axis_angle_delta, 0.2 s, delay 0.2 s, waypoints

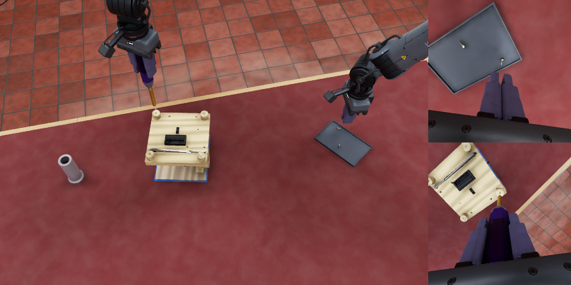R 331 -103 324, 0 0 -100, 0 -100 0, 29. L 45 393 62, 0 0 -100, -85 -53 0, 6. Base. Camera 874 406 1078, -47 -28 -84, -46 89 -4

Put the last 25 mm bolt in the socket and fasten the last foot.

right position: 0.1 -0.1 -0.3; rotation: 0.25 0.15 0.96 0.4; gripper: 1.9
left position: 0.1 0.0 0.0; rotation: -0.99 -0.15 0.04 0.7; gripper: 0.8
